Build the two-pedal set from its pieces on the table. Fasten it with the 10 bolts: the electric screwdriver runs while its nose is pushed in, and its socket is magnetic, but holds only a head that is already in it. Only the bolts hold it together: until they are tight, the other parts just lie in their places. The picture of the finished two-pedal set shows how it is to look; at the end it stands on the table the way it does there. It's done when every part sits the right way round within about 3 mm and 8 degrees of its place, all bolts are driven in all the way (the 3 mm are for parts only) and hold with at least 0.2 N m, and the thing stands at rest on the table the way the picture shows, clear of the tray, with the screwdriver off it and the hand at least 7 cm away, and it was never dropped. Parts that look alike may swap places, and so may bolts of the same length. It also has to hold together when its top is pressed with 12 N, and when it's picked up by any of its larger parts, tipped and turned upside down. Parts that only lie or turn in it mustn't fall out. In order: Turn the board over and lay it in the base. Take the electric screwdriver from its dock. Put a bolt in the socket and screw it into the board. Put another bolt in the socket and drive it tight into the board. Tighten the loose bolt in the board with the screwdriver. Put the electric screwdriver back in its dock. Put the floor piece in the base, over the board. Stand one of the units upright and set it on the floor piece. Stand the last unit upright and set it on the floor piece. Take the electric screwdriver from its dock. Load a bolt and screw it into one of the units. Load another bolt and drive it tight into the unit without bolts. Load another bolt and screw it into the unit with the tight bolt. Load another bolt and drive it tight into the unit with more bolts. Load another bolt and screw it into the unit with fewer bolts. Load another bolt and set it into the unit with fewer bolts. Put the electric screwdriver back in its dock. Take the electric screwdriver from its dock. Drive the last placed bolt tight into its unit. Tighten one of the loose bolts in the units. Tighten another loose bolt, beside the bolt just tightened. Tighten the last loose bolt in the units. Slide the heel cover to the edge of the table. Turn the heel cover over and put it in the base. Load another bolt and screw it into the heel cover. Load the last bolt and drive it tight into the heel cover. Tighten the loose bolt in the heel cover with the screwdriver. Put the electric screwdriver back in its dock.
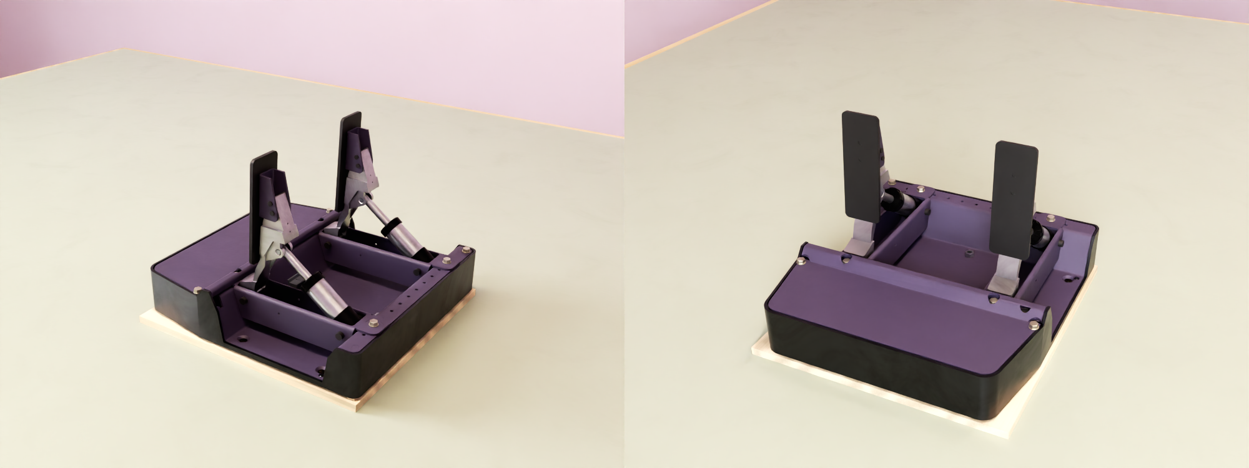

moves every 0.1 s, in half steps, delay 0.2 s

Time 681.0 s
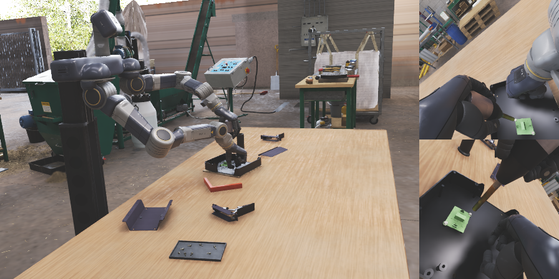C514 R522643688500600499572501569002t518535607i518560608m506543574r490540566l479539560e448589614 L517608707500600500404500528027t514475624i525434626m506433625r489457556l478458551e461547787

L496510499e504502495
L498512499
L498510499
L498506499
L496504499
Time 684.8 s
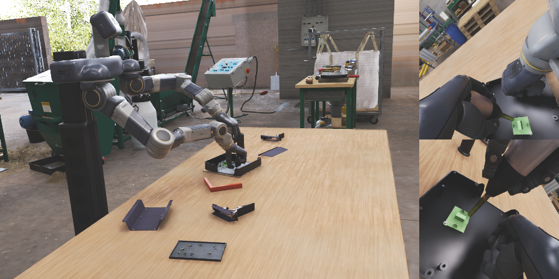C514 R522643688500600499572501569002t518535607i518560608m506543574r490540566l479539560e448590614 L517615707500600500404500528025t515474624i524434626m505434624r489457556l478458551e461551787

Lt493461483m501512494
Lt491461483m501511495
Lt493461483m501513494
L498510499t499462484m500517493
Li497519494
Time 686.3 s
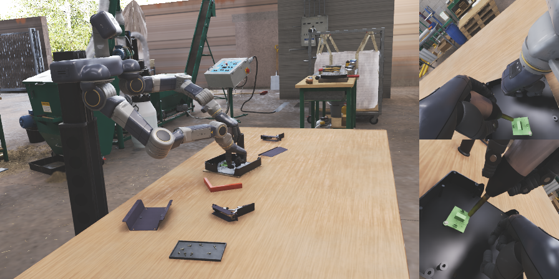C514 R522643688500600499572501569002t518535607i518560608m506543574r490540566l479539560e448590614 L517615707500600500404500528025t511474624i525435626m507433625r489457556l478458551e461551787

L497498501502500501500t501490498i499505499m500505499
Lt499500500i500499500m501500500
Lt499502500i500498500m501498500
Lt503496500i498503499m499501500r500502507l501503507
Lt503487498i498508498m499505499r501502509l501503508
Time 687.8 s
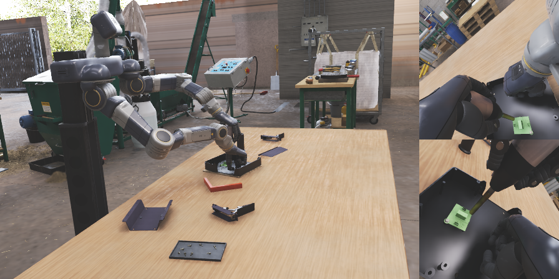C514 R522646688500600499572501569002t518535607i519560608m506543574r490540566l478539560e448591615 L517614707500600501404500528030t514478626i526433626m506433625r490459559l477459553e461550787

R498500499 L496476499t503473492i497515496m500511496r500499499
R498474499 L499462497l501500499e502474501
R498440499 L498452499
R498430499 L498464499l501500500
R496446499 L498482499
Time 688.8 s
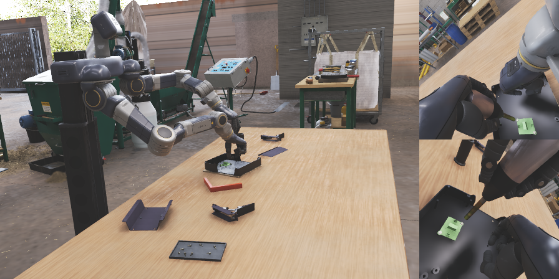C514 R522632688500600499572501569002t518534607i518560608m506543574r490540566l479539560e451587613 L517606707500600501404499528024t515474625i525435626m505434626r490457556l478458551e461545787

hold
Lt503476493
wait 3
Lt504476493
hold
hold
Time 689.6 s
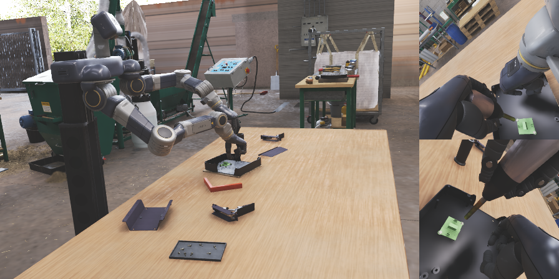C514 R522633688500600499572501569002t518534607i518560608m506543574r490540566l479539560e451587613 L517606707500600501404499528024t514474625i526435627m505434626r490457556l478458551e461545787

hold
hold
hold
hold
Li496515495
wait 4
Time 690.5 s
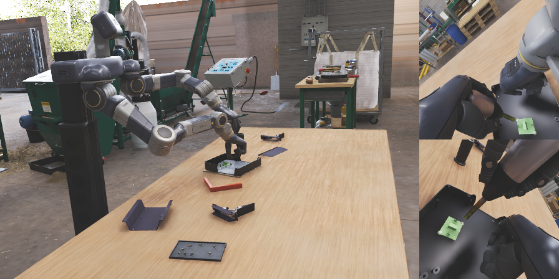C514 R522633688500600499572501569002t518534607i518560608m506543574r490540566l479539560e451587613 L517606707500600501404499528024t515474625i525435626m505434626r490457556l478458551e461545787

hold
hold
hold
hold
hold
hold
hold
hold
hold
Lt503476493m501509497
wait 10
Li498514495
hold
Lm499510496
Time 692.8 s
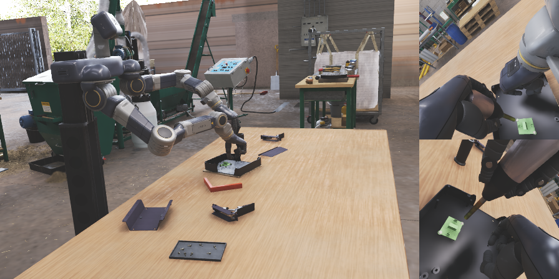C514 R522633688500600499572501569002t518534607i518560608m506543574r490540566l479539560e451587613 L517606707500600501404499528025t515474625i525435626m506434626r490457556l478458551e461545787

hold
hold
Lm500509497
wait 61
Li497515496
hold
hold
hold
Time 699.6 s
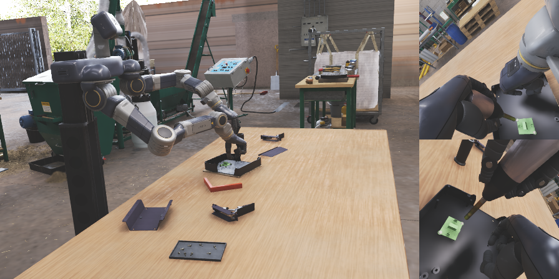C514 R522633688500600499572501569002t518534607i518560608m506543574r490540566l479539560e451587613 L517606707500600501404499528024t515474625i526435626m505434626r490457556l478458551e461545787

hold
hold
hold
hold
hold
hold
hold
hold
Li496515495m501508497
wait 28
Lt504475492
hold
hold
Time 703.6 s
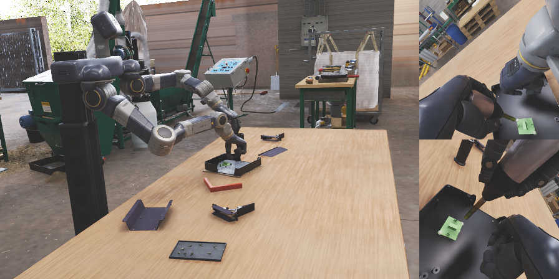C514 R522633688500600499572501569002t518534607i518560608m506543574r490540566l479539560e451587613 L517606707500600501404499528024t515474625i525435626m506434626r490457556l478458551e461545787

Lm499508497
hold
hold
Li497515495
hold
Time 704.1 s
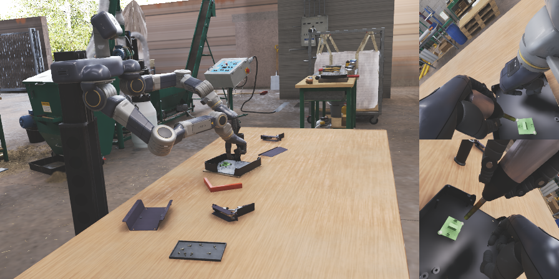C514 R522633688500600499572501569002t518534607i518560608m506543574r490540566l479539560e451587613 L517606707500600501404499528024t516474625i525435626m505434626r490457556l478458551e461545787

hold
hold
Lt503476492
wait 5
Lt502476492
hold
hold
Lt503476493
hold
hold
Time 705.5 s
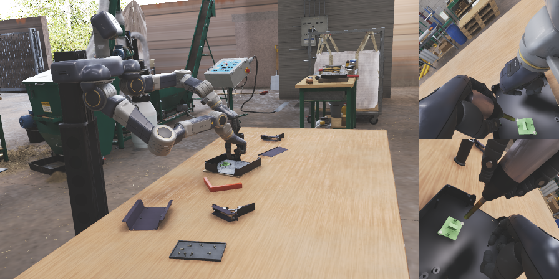C514 R522633688500600499572501569002t518534607i518560608m506543574r490540566l479539560e451587613 L517606707500600501404499528024t515474625i525435626m505434626r490457556l478458551e461545787

hold
hold
hold
hold
hold
hold
hold
hold
hold
hold
hold
hold
hold
hold
hold
hold
hold
hold
hold
hold
hold
hold
hold
hold
hold
hold
hold
hold
hold
Lm501507498
hold
hold
Lm500508497
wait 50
Lt504476493
hold
hold
Lt503476493
hold
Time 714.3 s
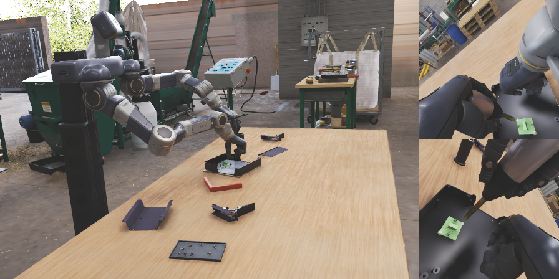C514 R522633688500600499572501569002t518534607i518560608m506543574r490540566l479539560e451587613 L517606707500600501404499528024t515474625i525435626m505434626r490457556l478458551e461545787

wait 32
Lt502476493
hold
hold
Lt503476493
hold
hold
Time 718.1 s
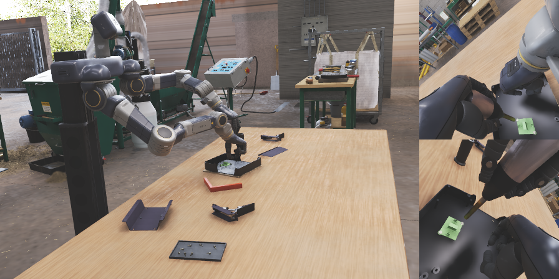C514 R522633688500600499572501569002t518534607i518560608m506543574r490540566l479539560e451587613 L517606707500600501404499528024t514474625i525435626m505434626r490457556l478458551e461545787

hold
hold
hold
Lt504476493
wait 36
R491492489500502500500 L500492513500496500500
R483484477500506500500e489498477 L506486532500492500500
R473476461500512500500 L513480555501488498500
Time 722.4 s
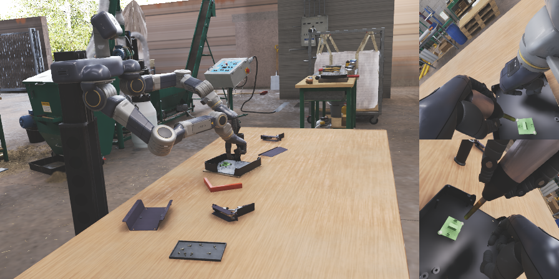C514 R522633688500600499572501569002t518534607i518560608m506543574r490540566l479539560e451587613 L517606707500600501404499528024t515474625i525435626m505434626r490457556l478458551e461545787

R463468449500516500500 L517474574501482498500e467486533
R458466443500516500500e465512454 L519470587500480500500
R460468444500516500500 L519468591500478500500e460482535
R458472443499516502500e468516459 L520470594500478500500
R460462439500516500500 L525464593501478498500
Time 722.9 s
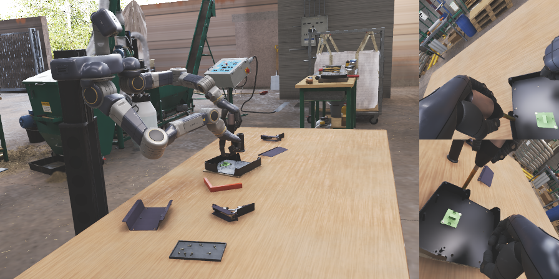C514 R515626677500600499579500561002t518534607i518560608m506543574r490540566l479539560e443588603 L521601724500600501401500515024t515474625i525435626m505434626r490457556l478458551e454543795

R455462434500518500500 L524470591501478498500
R453466429499518502500 L522474590501478498500e473492516
R455466429499518502500e457504464 L526470591503478499500
R455466434499518502500 L527464594502478501500
R458466437499518502500 L523466586500480500500
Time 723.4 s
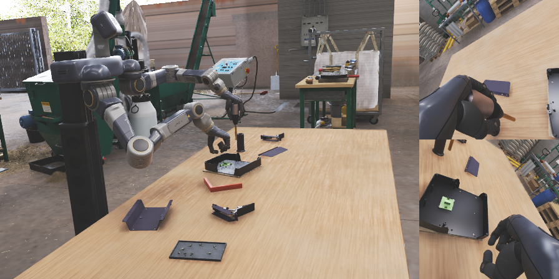C514 R504617660501600500588500547002t518534607i518560608m506543574r490540566l479539560e432593592 L528594749501600501400501494024t515474625i525435626m505434626r490457556l478458551e443539802

R460468438499518502500 L518476576501482498500
R460466438499518502500 L513488560501486498500
R458468437499518502500 L507500541501490498500e495500502
R459466435497516501500e462492476 L502518526500494500500
R459464435500516500500 L500532519500496500500
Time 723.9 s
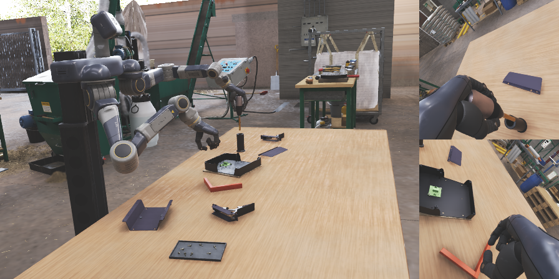C514 R492607641500600500596500529002t518534607i518560608m506543574r490540566l479539560e418594584 L534588773500600501403501476024t515474625i525435626m505434626r490457556l478458551e439537805

R457460434500518500500 L500546513
R454458431499520502500e464488475 L499556508501498498500
R454458431499518502500 L499560504t503476493
R453462433499518502500 L498556499
R456466438500518500500 L497552497e508526496
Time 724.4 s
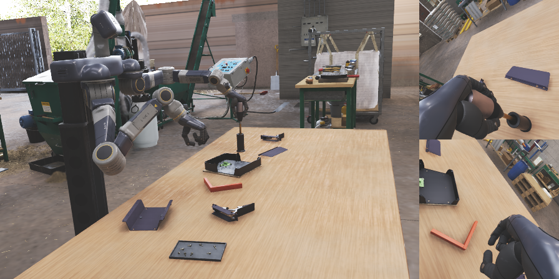C514 R481597623500600499599500512002t518534607i518560608m506543574r490540566l479539560e406592578 L535600777501600501404501473024t515474625i525435626m505434626r490457556l478458551e438544805

R459468441500516500500e467486484 L496552499
R461468442499516502500 L498540499
R461466442499516502500e453464475 L499522497
R464472452500514500500e456464474 L496514499
R473478461500510500500e462470481 L498510499i498514496
